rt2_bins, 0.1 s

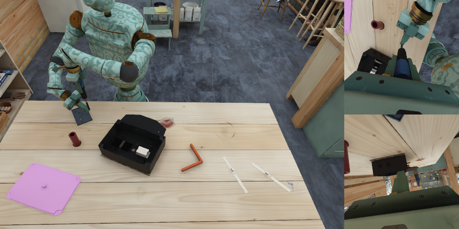R 430 47 133, -15 84 -52, -98 -18 0, 0. L 427 60 304, 0 1 -100, -91 -41 -1, 27. Base. Camera 946 849 1083, -59 -28 -76, -48 88 4

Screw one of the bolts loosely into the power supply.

0 128 128 128 128 128 128 255 128 128 128 128 128 128 254 128 128 128
